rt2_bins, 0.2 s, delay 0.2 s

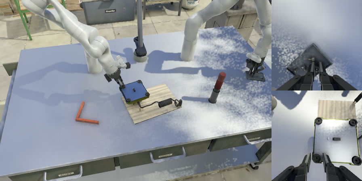R 349 -188 128, -9 33 -94, 97 26 0, 31. L 314 690 33, 2 8 -100, -90 -43 -5, 11. Camera 1248 -285 1064, -66 13 -74, 20 98 0

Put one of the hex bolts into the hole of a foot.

0 129 113 147 128 127 122 162 129 113 148 122 125 122 238
